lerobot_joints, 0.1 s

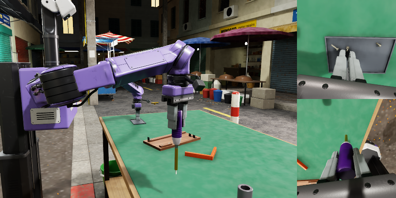R joints 115 73 79 91 -35 -128 -57, 491 -435 1019, -2 3 -100, -86 -52 0, 31. L joints 100 32 -25 38 43 -73 149, 529 627 785, 0 0 -100, -8 -100 0, 8. Torso joints 697. Base. Camera 268 -1093 1203, 20 97 -15, 98 -20 0
{"right_j1.pos": 114.5, "right_j2.pos": 73.0, "right_j3.pos": 78.7, "right_j4.pos": 91.0, "right_j5.pos": -34.7, "right_j6.pos": -128.3, "right_j7.pos": -56.8, "right_grip.pos": 33, "left_j1.pos": 99.5, "left_j2.pos": 32.4, "left_j3.pos": -25.2, "left_j4.pos": 38.3, "left_j5.pos": 42.9, "left_j6.pos": -73.5, "left_j7.pos": 149.5, "left_grip.pos": 9, "t1.pos": 697.0, "forward.pos": 0.0, "left.pos": 0.0, "turn_left.pos": 0.0}

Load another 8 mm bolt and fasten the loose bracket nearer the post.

{"right_j1.pos": 114.6, "right_j2.pos": 73.1, "right_j3.pos": 78.7, "right_j4.pos": 91.1, "right_j5.pos": -34.6, "right_j6.pos": -128.5, "right_j7.pos": -56.6, "right_grip.pos": 23, "left_j1.pos": 97.7, "left_j2.pos": 32.6, "left_j3.pos": -24.4, "left_j4.pos": 37.1, "left_j5.pos": 43.2, "left_j6.pos": -72.9, "left_j7.pos": 149.3, "left_grip.pos": 10, "t1.pos": 697.2, "forward.pos": 0.0, "left.pos": 0.0, "turn_left.pos": 0.0}
